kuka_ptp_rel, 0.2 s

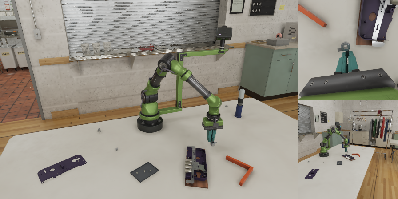R joints -8 33 36 106 -40 57 -125, 333 243 61, 0 0 -100, -25 -97 0, 9. Camera 1160 -344 725, -88 26 -40, 29 96 -2

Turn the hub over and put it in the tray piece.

PTP_REL {A1 4.72, A2 -1.82, A3 -1.47, A4 2.26, A5 1.88, A6 -2.15, A7 1.06}
GRIP(0.0)
